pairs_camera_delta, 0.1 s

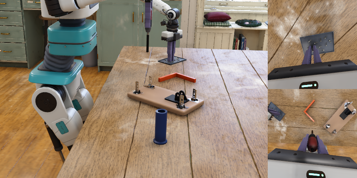R 69 -307 1706, -1 93 37, -19 36 -91, 33. L 214 -175 2095, -1 93 37, 74 -24 63, 9. Base. Camera 619, 1 -93 -36

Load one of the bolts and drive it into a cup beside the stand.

R: position x=+0 y=-1 z=+0 grip=-33 | L: position x=+0 y=+5 z=+2 rotation rx=+0.0 ry=+0.0 rz=-0.1 grip=+1 | base forward=+0 left=+0 turn_left=+0.0
